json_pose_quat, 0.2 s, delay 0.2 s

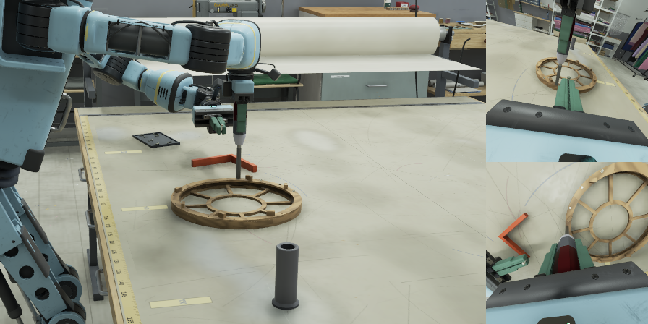R 514 -60 160, 0 -1 -100, -9 -100 1, 32. L 495 63 122, -2 -99 -14, -100 2 0, 2. Base. Camera 29 -1913 620, 25 93 -28, 97 -25 2
{"right": {"position": [0.514, -0.060, 0.160], "rotation": [0.003, 0.999, -0.044, -0.001], "gripper": 0.032}, "left": {"position": [0.495, 0.063, 0.122], "rotation": [0.466, 0.530, -0.540, 0.459], "gripper": 0.002}, "base": [0.000, 0.000, 0.000]}

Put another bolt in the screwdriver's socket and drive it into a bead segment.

{"right": {"position": [0.514, -0.060, 0.155], "rotation": [0.000, 0.999, -0.044, -0.001], "gripper": 0.000}, "left": {"position": [0.495, 0.059, 0.122], "gripper": 0.000}}
